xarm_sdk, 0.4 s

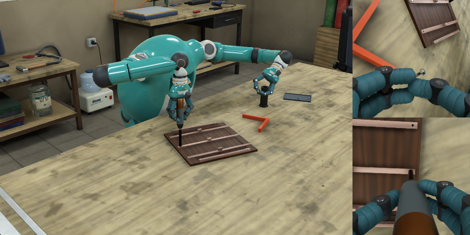R 445 -297 148, 5 -4 -100, -27 -96 2, 20, tips 0 -19 145, 12 17 146, -12 19 146. L 469 215 124, -8 -78 -62, -65 -44 62, 0, tips 0 5 129, 12 -4 131, -12 -4 130. Base. Camera 1507 -1330 813, -66 63 -41, 69 72 -1
right.set_servo_cartesian([445.1, -296.6, 147.9, 178.7, -3.4, -15.8])
right.set_gripper_position(132)
right.move_thumb(0.0, -18.9, 144.6)
right.move_index(11.5, 16.8, 146.1)
right.move_middle(-11.5, 18.6, 146.2)
left.set_servo_cartesian([469.1, 215.3, 124.2, 135.1, -28.0, -30.8])
left.set_gripper_position(0)
left.move_thumb(0.0, 5.4, 129.3)
left.move_index(11.5, -4.1, 130.5)
left.move_middle(-11.5, -4.0, 130.5)
base.move(0.0, 0.0, 0.0)

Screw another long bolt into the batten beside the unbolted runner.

right.set_servo_cartesian([445.1, -297.2, 142.1, 178.7, -3.1, -15.9])
right.set_gripper_position(33)
right.move_thumb(0.0, 3.0, 134.7)
right.move_index(11.5, -1.2, 139.1)
right.move_middle(-11.5, -0.4, 139.2)
left.set_servo_cartesian([458.5, 125.8, 130.1, 121.9, -33.5, -26.8])
left.move_thumb(0.0, 4.4, 128.8)
left.move_index(11.5, -3.3, 130.1)
left.move_middle(-11.5, -2.9, 129.7)
base.move(-0.1, 0.1, 0.0)
